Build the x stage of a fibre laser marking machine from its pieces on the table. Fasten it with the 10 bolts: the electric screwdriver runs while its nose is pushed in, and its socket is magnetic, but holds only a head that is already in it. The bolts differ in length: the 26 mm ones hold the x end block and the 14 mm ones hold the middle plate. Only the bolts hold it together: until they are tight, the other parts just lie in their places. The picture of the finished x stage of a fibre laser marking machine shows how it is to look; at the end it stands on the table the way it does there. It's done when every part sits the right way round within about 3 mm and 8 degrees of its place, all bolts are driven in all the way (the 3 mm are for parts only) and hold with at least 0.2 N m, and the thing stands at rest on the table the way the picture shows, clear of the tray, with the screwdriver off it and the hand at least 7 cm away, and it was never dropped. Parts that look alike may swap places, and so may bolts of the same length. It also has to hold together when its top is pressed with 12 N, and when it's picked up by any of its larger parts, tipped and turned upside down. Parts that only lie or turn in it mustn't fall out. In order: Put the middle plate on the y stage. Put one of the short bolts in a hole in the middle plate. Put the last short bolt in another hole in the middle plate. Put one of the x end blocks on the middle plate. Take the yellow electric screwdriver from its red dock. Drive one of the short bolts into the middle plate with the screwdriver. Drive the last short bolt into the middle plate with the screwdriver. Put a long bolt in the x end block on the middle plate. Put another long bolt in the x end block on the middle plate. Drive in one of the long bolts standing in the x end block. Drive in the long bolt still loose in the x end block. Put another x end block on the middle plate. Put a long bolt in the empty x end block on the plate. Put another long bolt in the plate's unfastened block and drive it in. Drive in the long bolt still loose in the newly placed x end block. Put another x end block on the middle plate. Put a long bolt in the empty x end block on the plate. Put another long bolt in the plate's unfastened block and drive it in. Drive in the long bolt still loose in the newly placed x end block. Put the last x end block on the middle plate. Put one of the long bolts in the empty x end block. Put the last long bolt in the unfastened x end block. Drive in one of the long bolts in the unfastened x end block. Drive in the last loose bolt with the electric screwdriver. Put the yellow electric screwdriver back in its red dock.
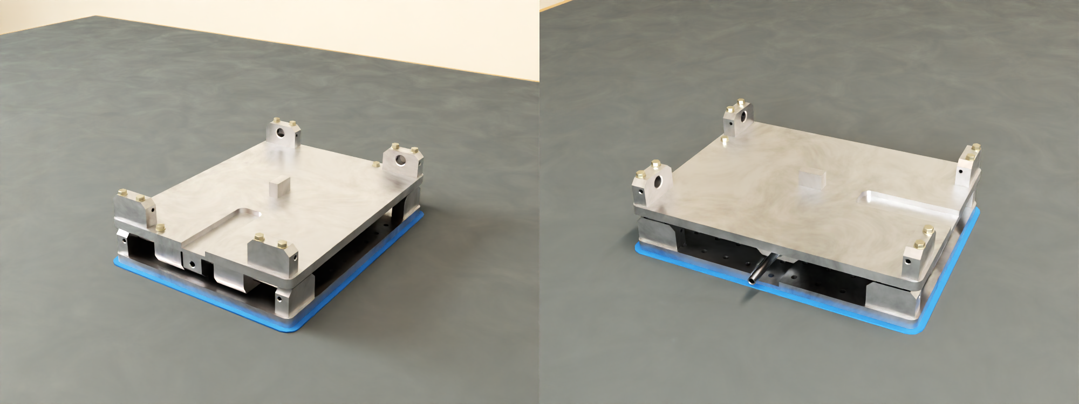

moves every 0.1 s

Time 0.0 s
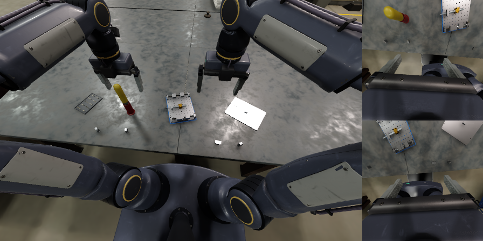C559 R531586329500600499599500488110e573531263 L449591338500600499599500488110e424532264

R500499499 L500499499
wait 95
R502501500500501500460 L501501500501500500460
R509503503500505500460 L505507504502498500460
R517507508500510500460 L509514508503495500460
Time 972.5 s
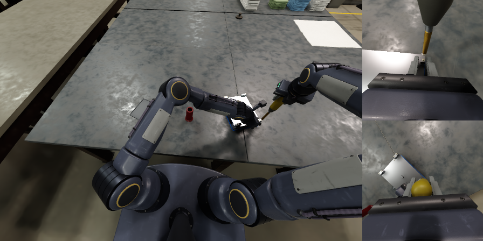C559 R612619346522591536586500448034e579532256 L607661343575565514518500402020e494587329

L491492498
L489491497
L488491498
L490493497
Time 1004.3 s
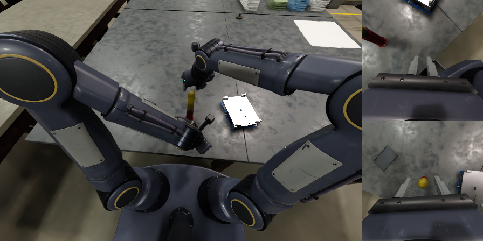C559 R512608359485590540594500535060e564532274 L526640306540587529558500418020e449533290

R499483499
R500491499
hold
hold
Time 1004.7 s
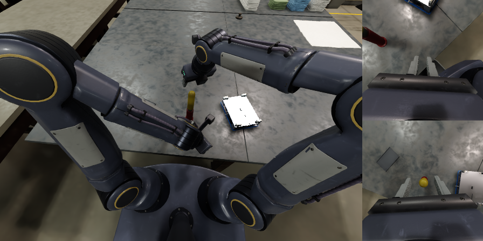C559 R512604359485591540594500535060e565531273 L526640306540587529558500418020e449533290

hold
hold
hold
hold
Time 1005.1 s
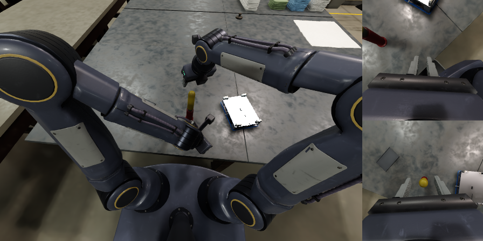C559 R512604359485590540594500535060e564531273 L526640306540587529558500418020e449533290

hold
hold
hold
hold
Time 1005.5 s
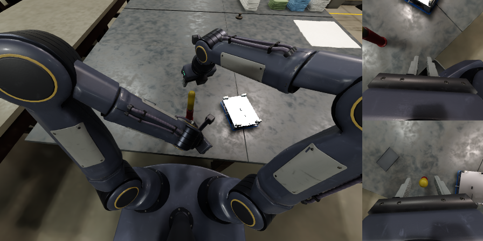C559 R512604359485590540594500535060e565531273 L526640306540587529558500418020e449533290

done
